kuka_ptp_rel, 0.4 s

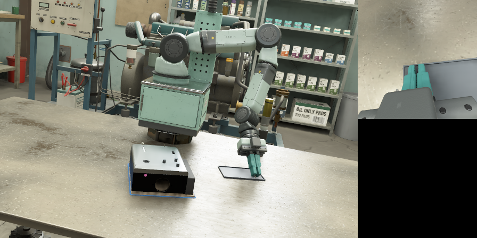R joints -97 72 -27 120 35 -34 37, 269 366 21, 69 28 -67, 38 -93 0, 6. Camera 1536 284 501, -95 -16 -26, -20 97 14

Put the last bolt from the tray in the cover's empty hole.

PTP_REL {A1 0.51, A2 -3.25, A3 -0.47, A4 1.67, A5 -1.00, A6 1.41, A7 -0.56}
GRIP(0.0)
